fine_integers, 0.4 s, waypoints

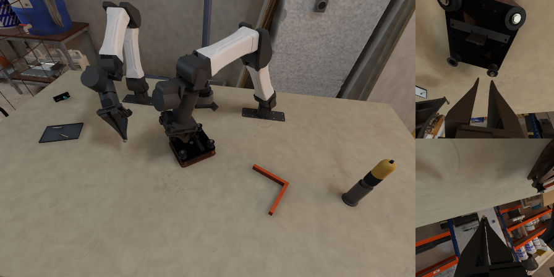R 398 -209 94, 70 47 -54, -46 87 16, 3. L 381 8 115, 13 -30 -94, 77 63 -10, 22. Camera 841 160 618, -68 -11 -73, -17 99 1
39792,-20915,9410,-4346,21361,4481,345,38082,841,11534,12156,26070,-3265,2248

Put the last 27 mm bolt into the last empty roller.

33686,-9677,11042,-7034,19572,7532,0,32891,3096,13316,15780,24092,-6936,1995
